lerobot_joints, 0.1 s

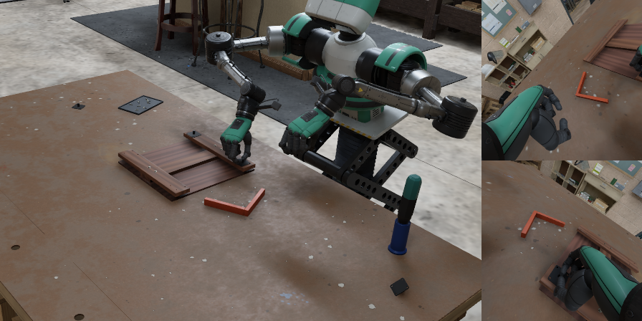R joints 98 37 -94 112 47 -62 78, 543 5 788, -1 19 -98, 98 19 2, 0, tips 18 35 106, 19 55 107, 7 44 66, -10 41 59, -22 41 54. L joints 100 70 -69 110 78 -72 26, 572 261 934, 1 0 -100, -97 26 -1, 9, tips 18 -30 107, 18 -64 108, 6 -44 74, -10 -40 66, -22 -39 59. Torso joints 138. Base. Camera 1707 1296 1714, -59 -66 -47, -76 65 5
{"right_j1.pos": 98.3, "right_j2.pos": 37.2, "right_j3.pos": -93.8, "right_j4.pos": 112.0, "right_j5.pos": 47.5, "right_j6.pos": -61.7, "right_j7.pos": 78.3, "right_grip.pos": 0, "right_thumb_x.pos": 18.1, "right_thumb_y.pos": 34.6, "right_thumb_z.pos": 105.7, "right_index_x.pos": 18.9, "right_index_y.pos": 54.8, "right_index_z.pos": 107.4, "right_middle_x.pos": 6.9, "right_middle_y.pos": 43.7, "right_middle_z.pos": 66.3, "right_ring_x.pos": -9.6, "right_ring_y.pos": 41.1, "right_ring_z.pos": 59.2, "right_little_x.pos": -21.5, "right_little_y.pos": 40.9, "right_little_z.pos": 53.6, "left_j1.pos": 99.9, "left_j2.pos": 69.6, "left_j3.pos": -69.2, "left_j4.pos": 109.9, "left_j5.pos": 77.6, "left_j6.pos": -71.5, "left_j7.pos": 25.8, "left_grip.pos": 9, "left_thumb_x.pos": 17.8, "left_thumb_y.pos": -30.1, "left_thumb_z.pos": 106.5, "left_index_x.pos": 18.0, "left_index_y.pos": -63.9, "left_index_z.pos": 107.5, "left_middle_x.pos": 6.4, "left_middle_y.pos": -43.7, "left_middle_z.pos": 73.9, "left_ring_x.pos": -10.0, "left_ring_y.pos": -39.7, "left_ring_z.pos": 65.8, "left_little_x.pos": -21.6, "left_little_y.pos": -38.8, "left_little_z.pos": 59.1, "t1.pos": 138.3, "forward.pos": 0.0, "left.pos": 0.0, "turn_left.pos": 0.0}

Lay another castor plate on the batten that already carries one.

{"right_j1.pos": 98.4, "right_j2.pos": 37.2, "right_j3.pos": -93.8, "right_j4.pos": 112.0, "right_j5.pos": 47.4, "right_j6.pos": -61.7, "right_j7.pos": 78.3, "right_grip.pos": 8, "right_thumb_x.pos": 18.1, "right_thumb_y.pos": 28.6, "right_thumb_z.pos": 105.7, "right_index_x.pos": 17.9, "right_index_y.pos": 63.7, "right_index_z.pos": 107.4, "right_middle_x.pos": 6.9, "right_middle_y.pos": 43.7, "right_middle_z.pos": 70.3, "right_ring_x.pos": -9.6, "right_ring_y.pos": 40.1, "right_ring_z.pos": 62.2, "right_little_x.pos": -21.5, "right_little_y.pos": 39.9, "right_little_z.pos": 56.6, "left_j1.pos": 99.9, "left_j2.pos": 69.6, "left_j3.pos": -69.2, "left_j4.pos": 109.9, "left_j5.pos": 77.6, "left_j6.pos": -71.5, "left_j7.pos": 25.8, "left_grip.pos": 10, "left_thumb_x.pos": 17.8, "left_thumb_y.pos": -30.2, "left_thumb_z.pos": 106.5, "left_index_x.pos": 18.0, "left_index_y.pos": -63.8, "left_index_z.pos": 107.4, "left_middle_x.pos": 6.3, "left_middle_y.pos": -43.9, "left_middle_z.pos": 73.6, "left_ring_x.pos": -10.1, "left_ring_y.pos": -39.8, "left_ring_z.pos": 65.8, "left_little_x.pos": -21.4, "left_little_y.pos": -39.0, "left_little_z.pos": 58.6, "t1.pos": 138.3, "forward.pos": -0.1, "left.pos": 0.0, "turn_left.pos": 0.0}
